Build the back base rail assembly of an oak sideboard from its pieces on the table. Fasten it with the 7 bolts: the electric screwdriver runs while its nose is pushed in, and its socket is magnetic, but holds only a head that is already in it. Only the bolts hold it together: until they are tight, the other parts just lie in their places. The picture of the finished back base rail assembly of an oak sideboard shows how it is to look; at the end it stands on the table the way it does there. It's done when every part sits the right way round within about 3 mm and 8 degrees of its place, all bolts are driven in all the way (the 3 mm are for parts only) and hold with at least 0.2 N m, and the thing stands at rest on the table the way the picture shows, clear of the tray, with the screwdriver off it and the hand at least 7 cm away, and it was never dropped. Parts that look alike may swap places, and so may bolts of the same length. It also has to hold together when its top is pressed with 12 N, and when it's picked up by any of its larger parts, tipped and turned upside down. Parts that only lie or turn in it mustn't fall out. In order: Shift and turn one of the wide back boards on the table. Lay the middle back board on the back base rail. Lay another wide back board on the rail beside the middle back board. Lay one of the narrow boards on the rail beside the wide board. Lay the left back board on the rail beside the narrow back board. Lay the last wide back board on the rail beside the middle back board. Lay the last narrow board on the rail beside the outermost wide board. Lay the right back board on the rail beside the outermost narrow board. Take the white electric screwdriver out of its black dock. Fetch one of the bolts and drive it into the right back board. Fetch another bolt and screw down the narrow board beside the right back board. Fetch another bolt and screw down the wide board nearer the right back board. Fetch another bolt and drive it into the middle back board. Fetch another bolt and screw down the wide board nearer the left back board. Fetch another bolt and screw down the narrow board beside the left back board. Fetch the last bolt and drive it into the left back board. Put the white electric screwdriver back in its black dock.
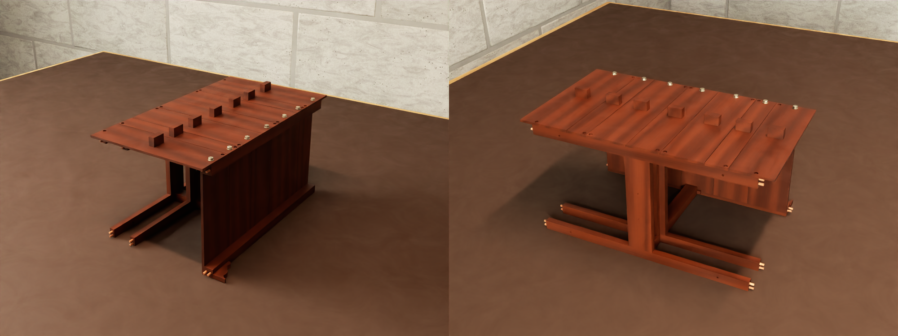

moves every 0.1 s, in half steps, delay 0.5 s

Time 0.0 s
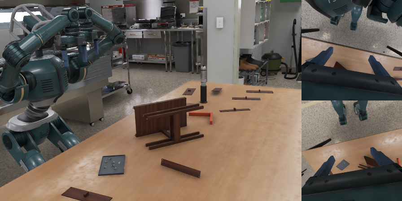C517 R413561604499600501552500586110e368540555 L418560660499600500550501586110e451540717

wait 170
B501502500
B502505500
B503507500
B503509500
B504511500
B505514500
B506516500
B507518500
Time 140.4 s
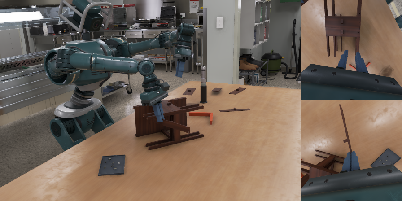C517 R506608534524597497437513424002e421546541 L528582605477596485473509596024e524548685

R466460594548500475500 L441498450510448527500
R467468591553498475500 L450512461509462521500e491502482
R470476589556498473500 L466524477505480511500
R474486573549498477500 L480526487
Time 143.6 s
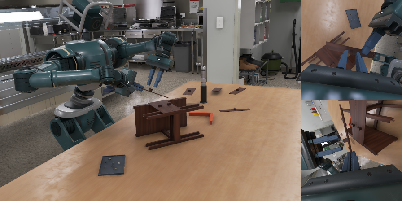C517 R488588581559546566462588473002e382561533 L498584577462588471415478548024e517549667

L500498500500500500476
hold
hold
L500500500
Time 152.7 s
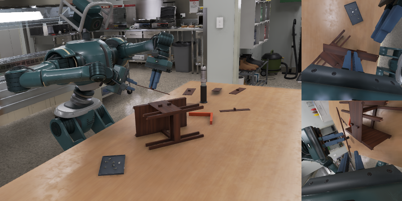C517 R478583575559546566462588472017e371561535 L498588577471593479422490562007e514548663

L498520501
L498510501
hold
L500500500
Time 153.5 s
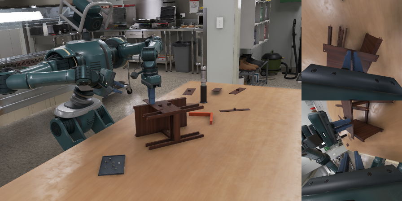C517 R466586576559546566462588472017e360563539 L497605578500600500460500591007e506550653

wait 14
L500504500
L501510502
L502518503
L501520502
L498520501
L498514501
L500508500
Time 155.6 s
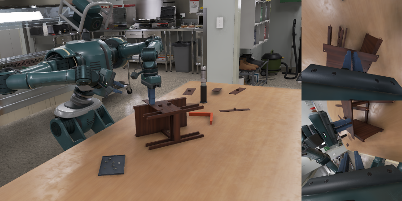C517 R466586576559546566462588472017e360563539 L497605578499600499459500591007e506550653

L501504502
L501504502
hold
L503502501
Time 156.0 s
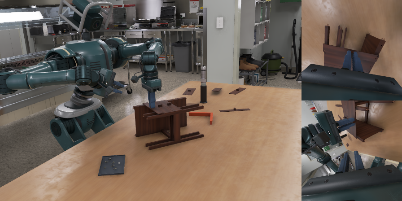C517 R466586576559546566462588472017e360563539 L497610579499600500459500591007e506552653

hold
hold
hold
hold
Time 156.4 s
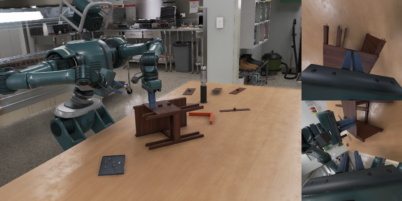C517 R466586576559546566462588472017e360563539 L497610579499600499460500591007e507552653

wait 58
L500500500500500500514
L500500500500500500513
L500500500
hold
L500498500
L500488500
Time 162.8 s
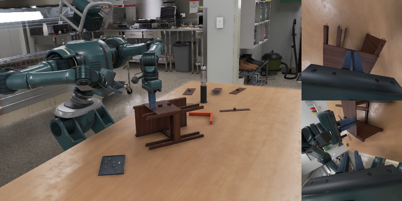C517 R466586576559546566462588472017e360563539 L497610579499600499460500591007e507552653

L501474502500500500504
L503462512500496500500
L508456531500488500500
L520462559500476500500
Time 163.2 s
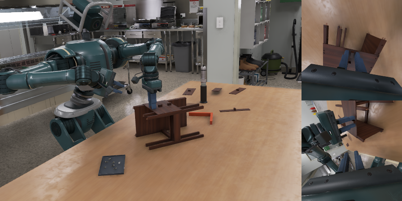C517 R466586576559546566462588472017e360563539 L498610579499600499460500591020e507552653

L531474583500466500500
L538484594500460500500e552474590
L542492599500456500500
L538496602503456501500
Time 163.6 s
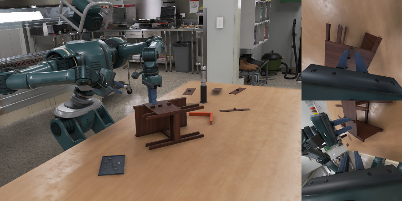C517 R466586576559546566462588472017e360563539 L498606580499600499459500591024e507550654

L536496601503460501500
L535498599501462502500
L536498601501464502500
L536502601501466502500
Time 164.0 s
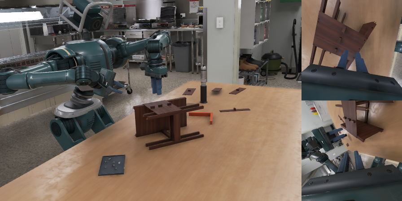C517 R467586576559546566462588473017e360563539 L505599598500600498436501577024e517544670

L535508597502466499500e506502599
L537512600502466499500
L537510603501468502500
L536508606501470502500
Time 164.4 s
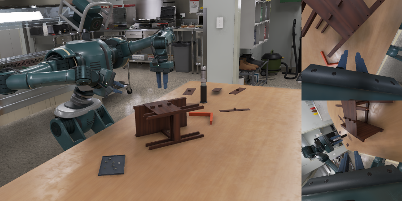C517 R466586576559546566462588473017e360563539 L512598619500600498416501554024e525542692

L534504602502470499500
L535504599502470499500e472514595
L536504598500470500500
L535508599501472502500
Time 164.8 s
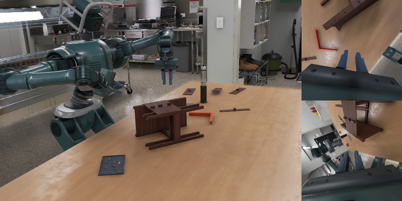C517 R466586576559546566462588473017e360563539 L520600641500600498405501531024e526543714

L535512599503472501500
L535514597502472499500
L536516598500470500500
L537516600500470500500
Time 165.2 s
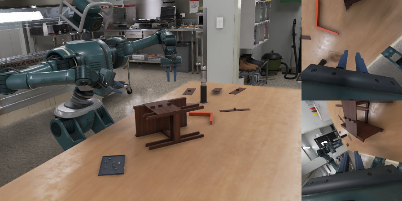C517 R466586576559546566462588472017e360563539 L527601663501600498400501509024e521547736

L536516598502470499500
L535514597503470501500
L534512595500470500500
L535514599500470500500
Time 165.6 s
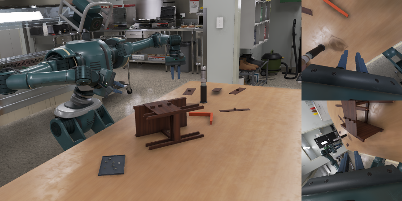C517 R466586576559546566462588473017e360563539 L535604684501600498401500488024e512554754

L536518601502470499500
L538520597502470499500
L538520597502468499500e472520516
Re500498500 L537524596500466500500
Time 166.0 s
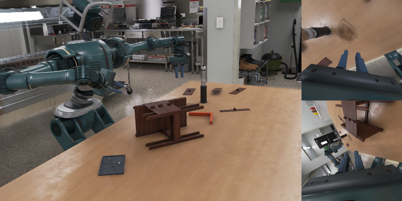C517 R466586576559546566462588472017e360563539 L541606703501600499405500468024e501561767

L535528592500464500500e482512509
Re500496500 L533532593502464499500
L534532595502462499500e492510503
L533534598502460499500
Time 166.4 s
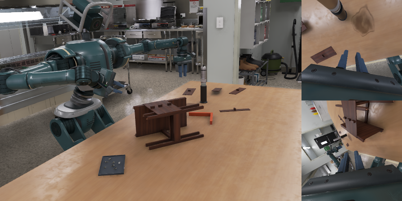C517 R466586576559546566462588472017e360563539 L549610724501600499415500447024e492565773

L535542599500460500500
L532544589500464500500
L529548577502466499500
L525548556502476499500
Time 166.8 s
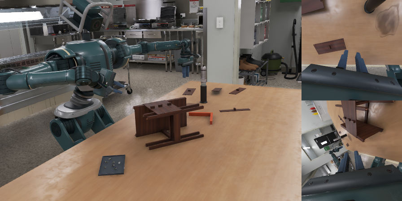C517 R467586576559546566462588472017e360563539 L557617748501600499434500425024e488568775

L518544534502486499500
L510532515502492499500
L503518505
L501508502
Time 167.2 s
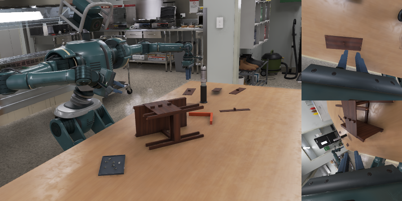C517 R466586576559546566462588472017e360563539 L564626769501600499459500409024e489568775

hold
hold
hold
hold
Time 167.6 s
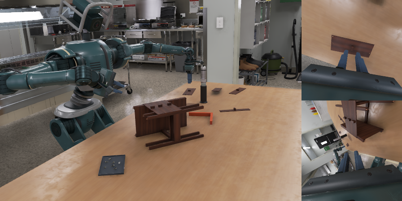C517 R467586576559546566462588472017e360563539 L567634776501600500469501405024e493566772

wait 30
L499504498
L499514498
L497530499
L497544499
L496548498
L494544499
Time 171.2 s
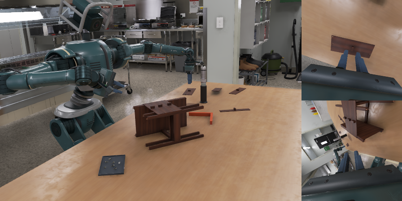C517 R466586576559546566462588472017e360563539 L568635776501600500468501405024e493566772

L497534499
L500520500
L498512501
hold
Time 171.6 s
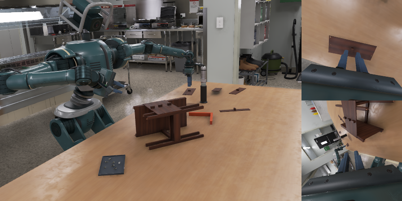C517 R466586576559546566462588472017e360563539 L567641775501600501468501405024e494566772

hold
L500498500500498500476
hold
L500500500
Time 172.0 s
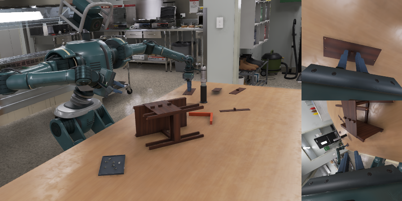C517 R467586576559546566462588472017e360563539 L566648775501600501468501405024e496566770

hold
hold
hold
hold
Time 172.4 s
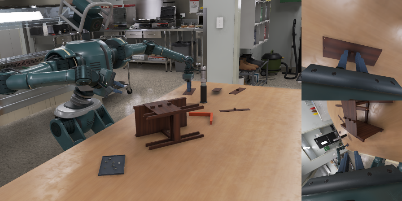C517 R466586576559546566462588472017e360563539 L566649775501600501469501405020e496566770

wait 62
L500498500
L502488499
L502472496
L496454486
L488444472500498500500
L477442448500494500500
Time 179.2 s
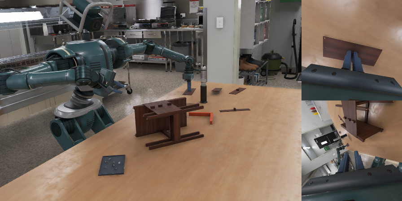C517 R466586576559546566462588472017e360563539 L566649775501600500469501405007e496566770

L468446426498490501500
L464450413498490501500
L463456412499488503500e484508508
Re500496500 L461462408501488502500
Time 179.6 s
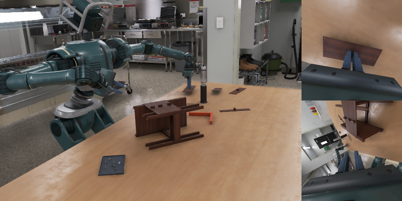C517 R467586576559546566462588472017e360563539 L566643774501600500469501405007e494566772

L462468410500488500500e498504501
Re500494500 L463470404498488501500
L462474403499490503500e516500492
L464470402498490501500
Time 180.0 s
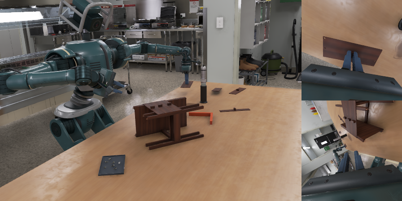C517 R466586576559546566462588472017e360563539 L559630757502600500476501403007e487567776

L460470407498490501500
L462468406498492501500
L462470403498492501500
L462474403501490502500
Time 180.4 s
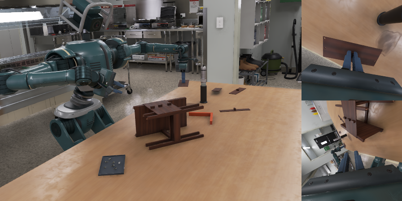C517 R467586576559546566462588472017e360563539 L552622737502600501485501401007e486568776

L461478401500490500500e551474461
L462478403498492501500
L462476403498492501500e553468450
L462478406498492501500
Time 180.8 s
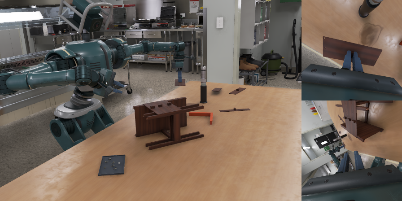C517 R466586576559546566462588472017e360564539 L545617719502600500491501400007e491566773

L459478405500492500500e552466437
L458478403500490500500
L462474403500490500500
L463476404498492501500
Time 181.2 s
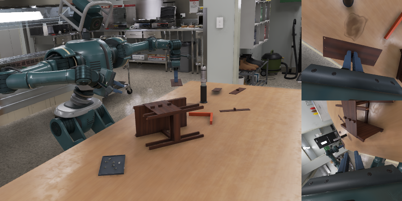C517 R466586576559546566462588472017e360562539 L537611698501600501498501400007e503561765

L464480406498492501500
L462484403498492501500
L459486398498492501500e526466394
L459484398500492500500
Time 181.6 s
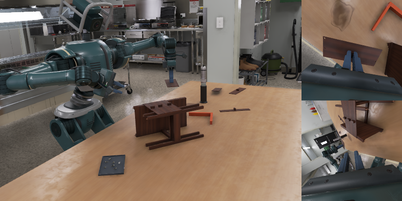C517 R467586576559546566462588472017e360564539 L528606674502600501505501400007e514554751

L461482397500490500500
L460486399500490500500
L458486403497490499500
L457486406497490499500
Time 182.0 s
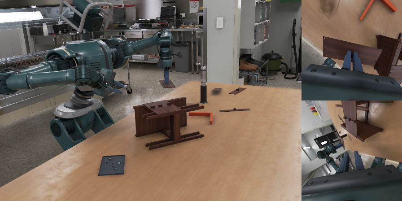C517 R467586576559546566462588472017e360563539 L520602653501600501511501401007e523547731

L460484407500490500500
L462488403500490500500
L462492403497490499500
L463496400497490499500
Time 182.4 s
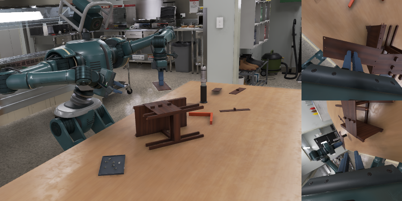C517 R467586576559546566462588472017e360563539 L511598631501600501518501402007e526541707

L463500400500488500500
L464508402500488500500
L464514402497488499500
L464522409497488499500
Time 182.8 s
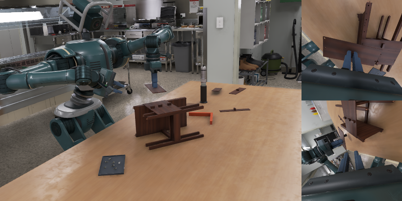C517 R467586576559546566462588472017e360563539 L503595610501600501526501403007e522539686

L466528424499490498500
L479532449499494498500
L494532473
L502526489
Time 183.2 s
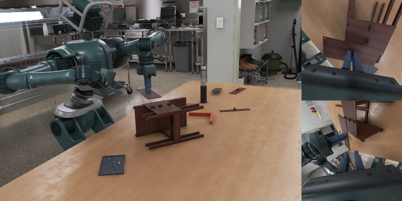C517 R467586576559546566462588472017e360563539 L496596591501600502533502406007e512540664

L501518497
hold
L500502500
hold
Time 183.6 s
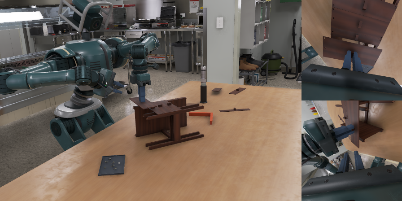C517 R466586576559546566462588472017e360563539 L489602574501600501540501408007e500545649

hold
hold
hold
hold
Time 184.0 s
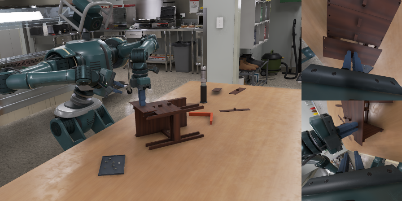C517 R466586576559546566462588472017e360563539 L489605573501600501540500408007e500547648

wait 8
L502506499
L502514499
L500520500
L499520498
L500516500
L500510500
L501506502
L500504500
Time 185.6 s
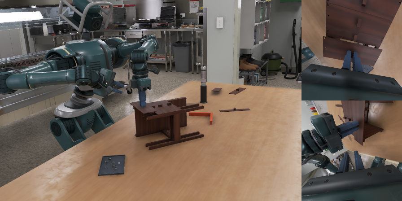C517 R466586576559546566462588472017e360563539 L489606573501600501540500408007e500548648

L502504499
L503502501
hold
hold
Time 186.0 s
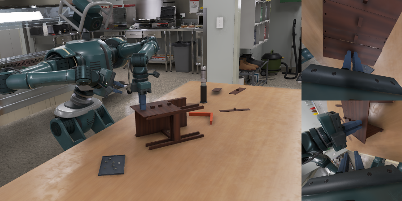C517 R466586576559546566462588472017e360563539 L489610573501600501540500408007e500550648

hold
L503502501500500500500
hold
hold
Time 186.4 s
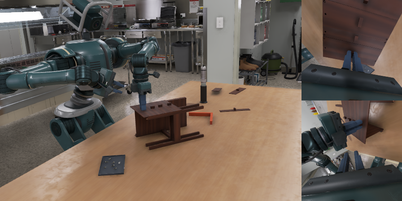C517 R466586576559546566462588472017e360563539 L489610573501600501540500408007e500550648

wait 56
L503502501500500500514
L503502501500500500513
hold
hold
L498498501
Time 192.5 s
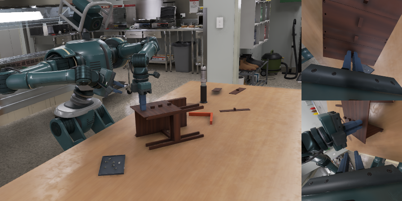C517 R466586576559546566462588472017e360563539 L489610573501600501540500408007e501550648

L500486500
L503472501500500500504
L509458506500504500500
L521450517500508500500
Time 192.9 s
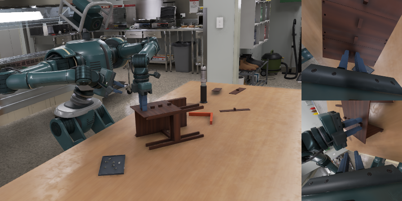C517 R467586576559546566462588472017e360563539 L490611573501600501540500408020e501550648

L543454539500516500500
L562462557500522500500
L573476567500526500500
L577486569500528500500
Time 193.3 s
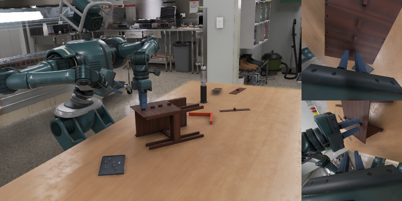C517 R466586576559546566462588472017e360563539 L490607574501600501540500408024e501548648

L580492570501526502500
L582496570501524502500
L581502571502524499500
L578506571502522499500
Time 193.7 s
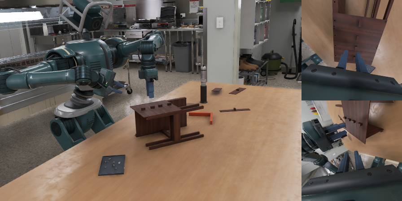C517 R466586576559546566462588472017e360563539 L500598583501600500527500404024e507543657

L577508569500520500500e526502569
L576508567500520500500
L576508567500520500500
L578512568500520500500
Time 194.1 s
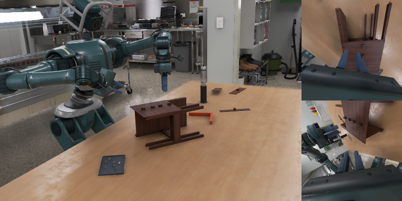C517 R466586576559546566462588473017e360563539 L517596598501600500508500400024e518543673

L578512571500520500500
L577510574502520499500
L577512574502520499500
L579518572500520500500
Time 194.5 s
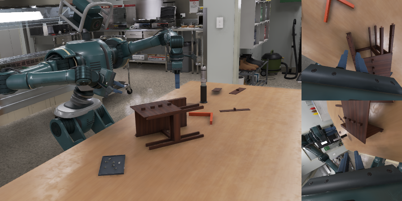C517 R466586576559546566462588473017e360563539 L533598613501600500492500400024e524544688

L580522570500520500500
L580524567499520498500
L576526567499522498500
L573526567500524500500
